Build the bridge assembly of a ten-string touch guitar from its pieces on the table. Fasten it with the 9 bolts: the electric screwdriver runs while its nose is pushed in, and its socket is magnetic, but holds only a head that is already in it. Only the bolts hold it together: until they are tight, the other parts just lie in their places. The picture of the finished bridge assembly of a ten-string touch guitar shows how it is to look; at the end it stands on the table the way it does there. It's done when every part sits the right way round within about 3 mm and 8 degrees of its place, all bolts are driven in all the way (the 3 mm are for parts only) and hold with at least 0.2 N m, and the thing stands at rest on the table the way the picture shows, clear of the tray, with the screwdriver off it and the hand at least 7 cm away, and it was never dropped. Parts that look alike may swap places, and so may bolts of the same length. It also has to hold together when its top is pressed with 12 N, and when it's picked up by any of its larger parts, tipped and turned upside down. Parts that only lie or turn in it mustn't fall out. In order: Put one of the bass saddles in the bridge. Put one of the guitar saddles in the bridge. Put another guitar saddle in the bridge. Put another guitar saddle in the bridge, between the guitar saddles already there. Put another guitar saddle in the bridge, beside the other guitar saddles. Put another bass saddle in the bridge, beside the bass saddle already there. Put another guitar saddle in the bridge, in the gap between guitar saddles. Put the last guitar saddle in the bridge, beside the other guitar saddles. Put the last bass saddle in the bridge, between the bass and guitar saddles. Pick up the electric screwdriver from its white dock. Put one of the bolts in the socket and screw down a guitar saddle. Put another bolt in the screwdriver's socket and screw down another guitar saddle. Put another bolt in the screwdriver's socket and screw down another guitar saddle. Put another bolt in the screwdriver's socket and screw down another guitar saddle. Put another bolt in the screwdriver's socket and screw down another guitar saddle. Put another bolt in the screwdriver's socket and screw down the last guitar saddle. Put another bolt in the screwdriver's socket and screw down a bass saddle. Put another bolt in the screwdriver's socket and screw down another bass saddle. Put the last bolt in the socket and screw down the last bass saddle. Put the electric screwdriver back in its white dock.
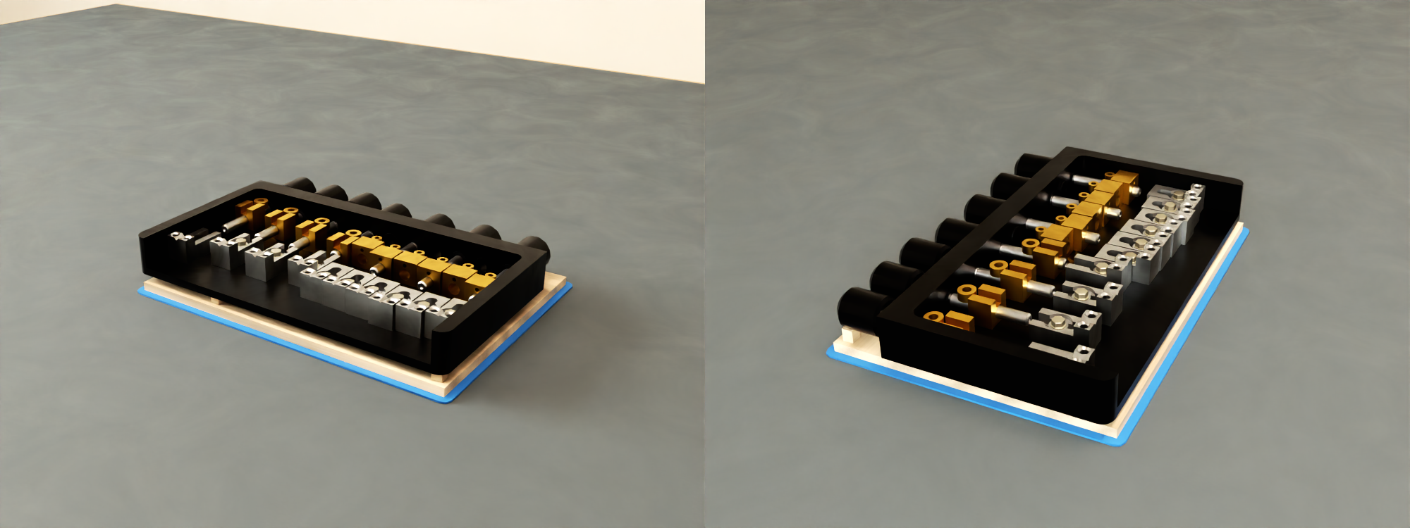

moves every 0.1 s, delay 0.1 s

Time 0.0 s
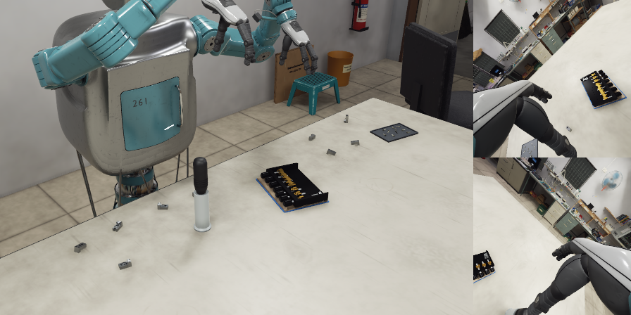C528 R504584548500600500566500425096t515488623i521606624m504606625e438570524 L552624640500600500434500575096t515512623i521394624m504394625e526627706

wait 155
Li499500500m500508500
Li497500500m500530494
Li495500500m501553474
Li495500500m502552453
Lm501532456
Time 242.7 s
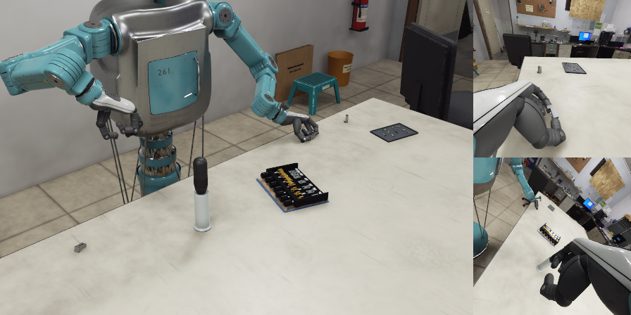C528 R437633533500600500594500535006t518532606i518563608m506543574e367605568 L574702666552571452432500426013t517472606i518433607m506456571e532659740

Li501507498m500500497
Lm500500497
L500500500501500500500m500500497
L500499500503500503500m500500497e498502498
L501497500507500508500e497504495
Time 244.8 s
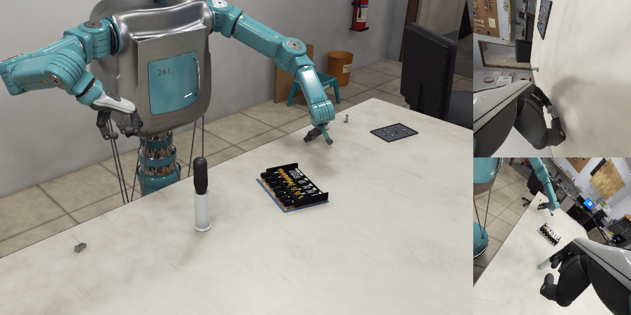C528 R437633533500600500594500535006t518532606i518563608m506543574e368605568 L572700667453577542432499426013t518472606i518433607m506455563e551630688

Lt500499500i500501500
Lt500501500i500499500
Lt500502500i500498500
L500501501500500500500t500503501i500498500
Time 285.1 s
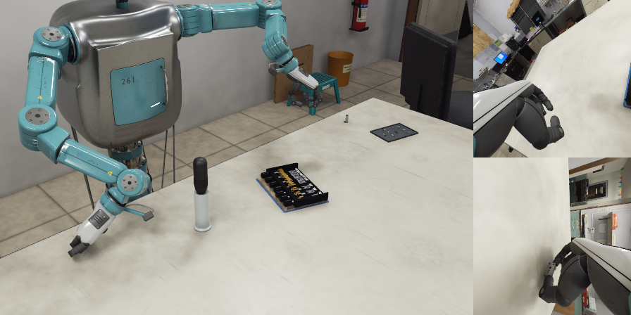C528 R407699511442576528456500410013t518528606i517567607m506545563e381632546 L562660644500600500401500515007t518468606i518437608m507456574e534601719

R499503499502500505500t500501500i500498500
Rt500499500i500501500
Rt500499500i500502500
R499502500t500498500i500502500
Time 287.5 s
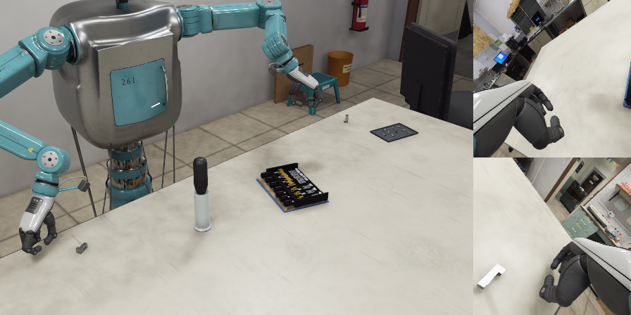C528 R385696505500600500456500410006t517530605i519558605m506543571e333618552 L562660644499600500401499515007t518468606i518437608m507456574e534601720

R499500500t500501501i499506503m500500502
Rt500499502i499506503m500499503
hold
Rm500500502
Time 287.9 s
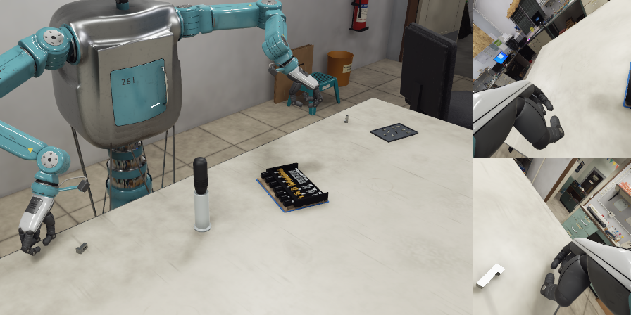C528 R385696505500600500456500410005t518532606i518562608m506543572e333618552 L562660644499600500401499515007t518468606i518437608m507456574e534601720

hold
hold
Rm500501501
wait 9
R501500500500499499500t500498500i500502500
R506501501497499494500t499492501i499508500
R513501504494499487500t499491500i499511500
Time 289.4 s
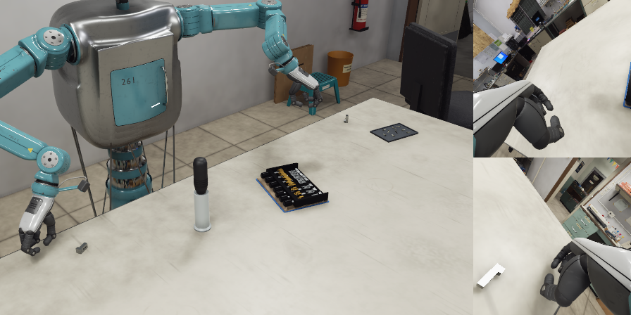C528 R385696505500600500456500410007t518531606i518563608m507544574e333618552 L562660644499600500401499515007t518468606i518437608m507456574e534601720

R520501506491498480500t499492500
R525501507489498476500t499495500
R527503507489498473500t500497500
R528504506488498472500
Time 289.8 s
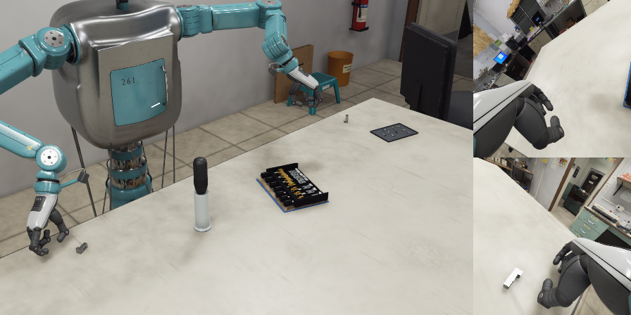C528 R392696507521597490458500409021t517522607i517573608m507544574e330617555 L562660644499600500401499515007t518468606i518437608m507456574e534601720

R527504506488497473500
R524505506489497474500
R516509504493498482500
R508512502
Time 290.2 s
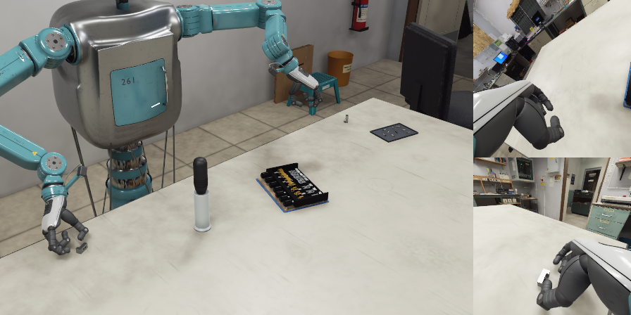C528 R406697509561576475462500408024t517520607i517574608m507544574e329621556 L562660644499600500401499515007t518468606i518437608m507456574e534601720

R503509500
R501505500
hold
R501502500t500502500i500498500e503499498
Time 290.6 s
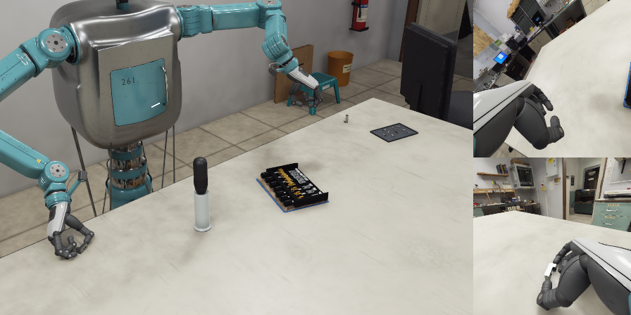C528 R409700509566571474462501407024t517520607i517574608m507544574e330625557 L562660644499600500401499515007t518468606i518437608m507456574e534601720

Rt500508500i500492500
Rt500509500i500493500
Rt500503499i500498499m500500499
Rt500504498i501497498m500500497
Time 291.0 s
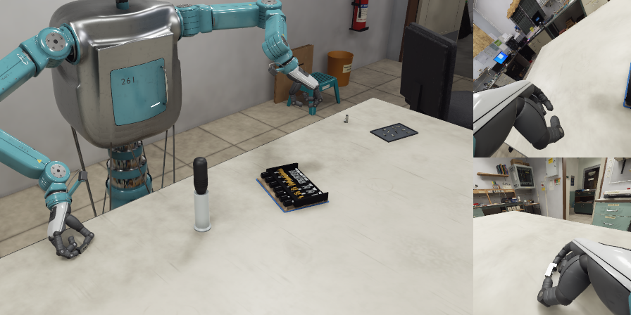C528 R409700509566571474462500407016t517526607i517568608m507544574e331625556 L562660644499600500401499515007t518468606i518437608m507456574e534601720

Rt500504498i501495498
Rm500500497
Rt500505499i501494499m500500497
Rt500506499m500500497
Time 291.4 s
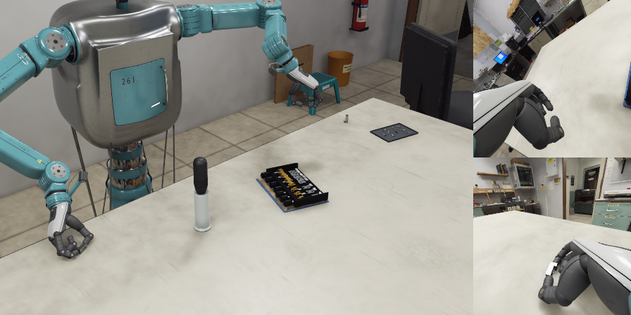C528 R409701509566571474462501407013t518527606i518567607m506544571e331625556 L562660644499600500401499515007t518468606i518437608m507456574e534601720

Rm500500497
Rt500507498i501493498m500500497
R500500500501500502500m500500497
R500498500502500506500m500500497
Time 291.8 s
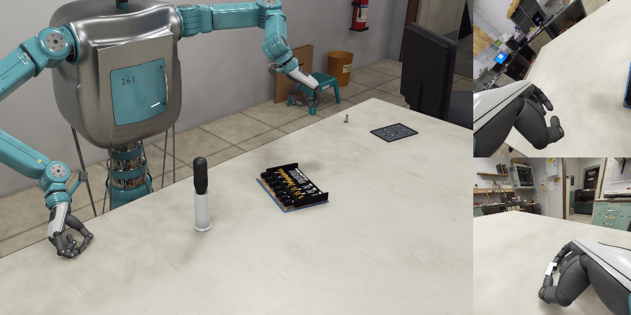C528 R409701510566571474462501407013t518528606i518567607m507544568e331625556 L562660644499600500401500515007t518468606i518437608m507456574e534601720

R500496499505501513500m500500497
R501494499508501522500
R503495499511500527500m500501498
R503497499512499529500
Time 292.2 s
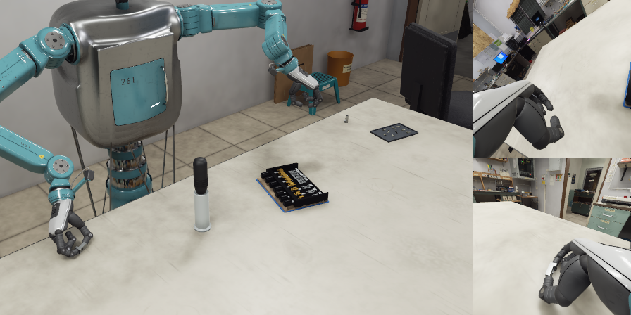C528 R408700509551583479461500408013t518528606i518567608m507544564e333623554 L562660644500600500401500515007t518468606i518437608m507456574e534601720

R503498500512499530500
R503498500512500531500e538506485
R503498499512500530500
R503499499512500530500
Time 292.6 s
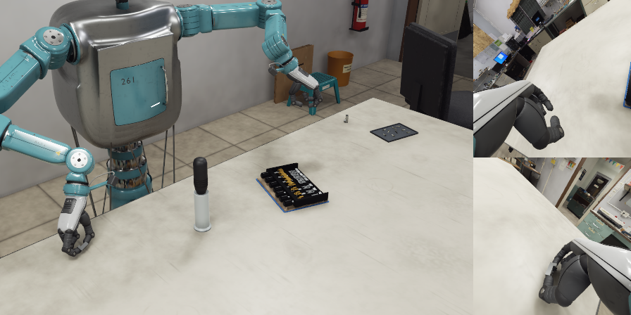C528 R408700510511599495462500408013t517528606i518567607m507545563e345625549 L562660644500600500401500515007t518468606i518437608m507456574e534601719

R502500499512500530500
R503500499512500530500
R503501499512500530500
R503502499512500530500
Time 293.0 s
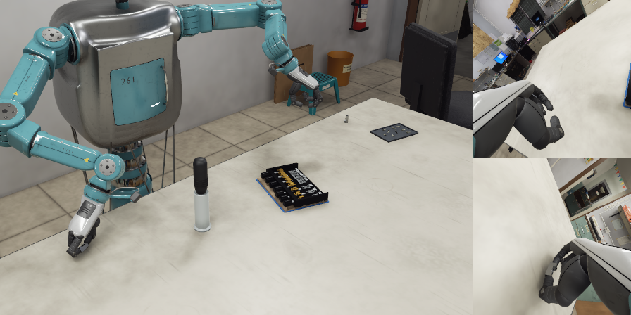C528 R407699510468594513462500407013t517528606i518567607m507545563e365629545 L562660644500600500401500515007t518468606i518437608m507456574e534601719

R502503499510499526500
R502504500506499518500
R500504500503500510500t500504499i500496499
Rt500501500i500499500
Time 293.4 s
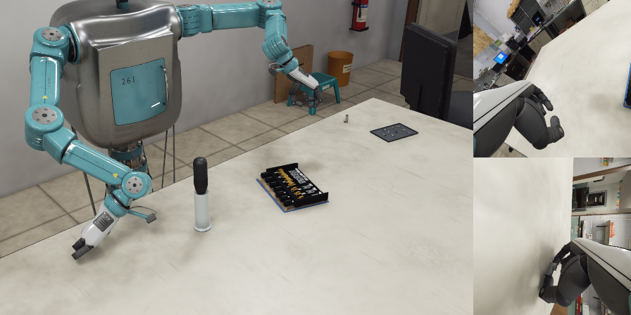C528 R407700510437573526462500407013t517528606i518567607m507545563e386633547 L562660644500600500401500515007t518468606i518437608m507456574e534601719

R499502500t500499500i500501500
Rt500498500i500502500
Rt500497501i500502500
Rt500496501i500503500
Rt499493501i499507500m500499504
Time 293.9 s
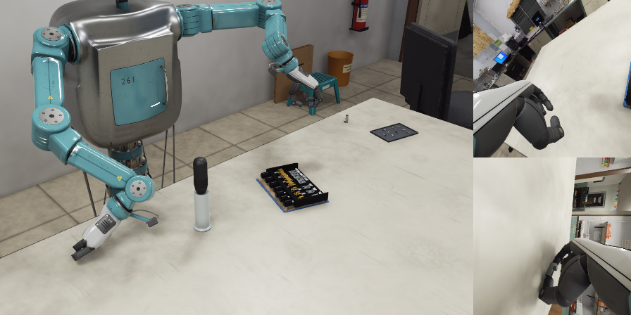C528 R407700510434571526462499407016t517526606i518568607m507545563e388633548 L562660644499600500401500515007t518468606i518437608m507456574e534601719

Rt500491501i499508500m500500506
Rt500492501i498507500m500500506
Rt500494499i498505500m500500506
Rt501497499i499500500m500499505
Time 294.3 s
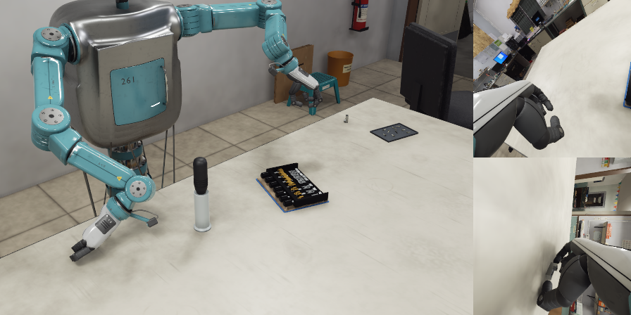C528 R407700510434571526462499407025t516520607i517575607m507544567e388633548 L562660644499600500401499515007t518468606i518437608m507456574e534601719

R500500500499500499500i500498500m500499504
R497495499498500494500e485492493
R492487497495500486500t502500499i500498500
R483484495491500479500t501504500i501496501m500500501
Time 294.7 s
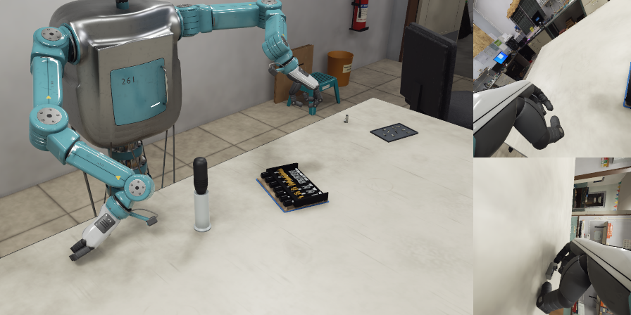C528 R407700510437573525462500407028t516517607i516576607m507543573e385632547 L562660644499600500401499515007t518468606i518437608m507456574e534601720

R472490492489500474500t501510500i501491501
R464496490489500471500t500512500i501488500
R461499489489500470500i500495500
R465499490489501473500t500506500i501495500
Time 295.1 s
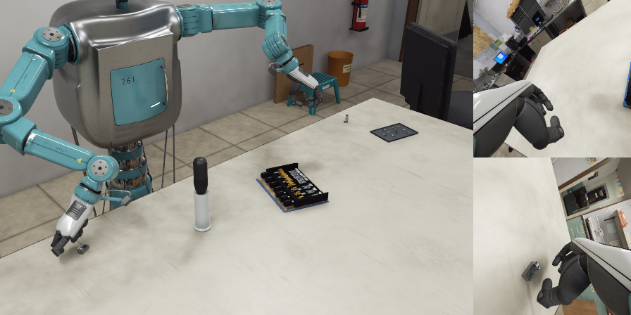C528 R397696507467594513463499407016t517525607i517568608m506543574e357625545 L562660644499600500401499515007t518468606i518437608m507456574e534601720

R472499492492501478500
R482499495495500486500t499494499i500497499
R492500498497500494500t500498499i501495498m500500498
R498500499499500498500t500503498i501493497m500500497
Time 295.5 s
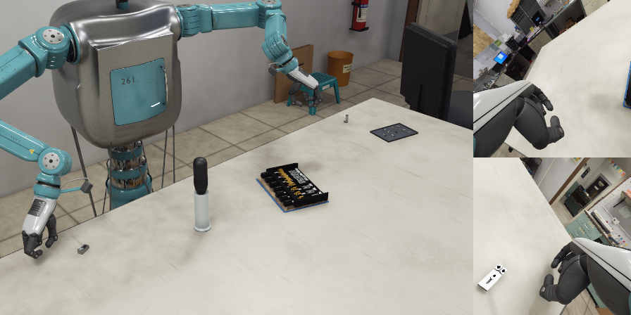C528 R387696503498600501462500407009t517530607i518563608m507543574e334617552 L562660644499600500401499515007t518468606i518437608m507456574e534601720

Rt501506498m500500497
Rt501505498m500500497
Rt500500501i499505502m500500502
Rt500499502
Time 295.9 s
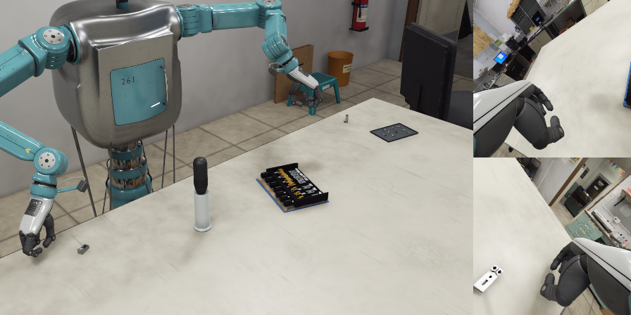C528 R386696503500600500462500407003t518532604i519557605m507543571e333617552 L562660644499600500401499515007t518468606i518437608m507456574e534601720

Rm500500502
Rm500500502
hold
hold
hold
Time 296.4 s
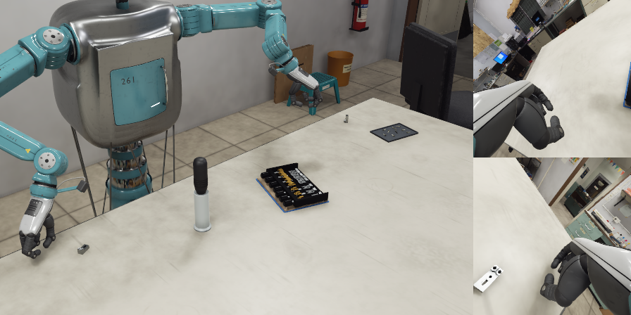C528 R386696503500600500462500407006t518532606i518562608m507543574e334617552 L562660644499600500401499515007t518468606i518437608m507456574e534601719

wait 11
R505501501501500498500
R514501503503500494500
R525502506505500490500
R533502507506501486500
R537503508507501484500e509502496
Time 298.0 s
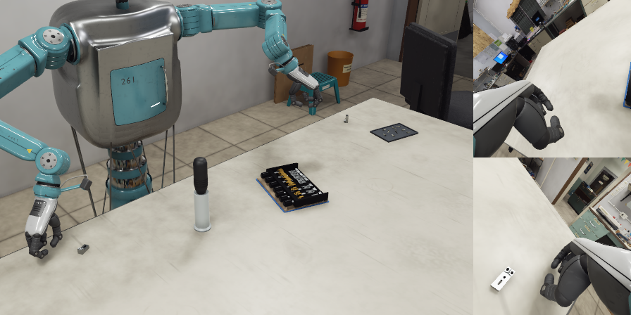C528 R392696504508600504462507408006t518532606i518562608m507543574e335618552 L562660644499600500401500515007t518468606i518437608m507456574e534601719

R536504508507500484500
R527504505505500487500
R513506503
R504506500
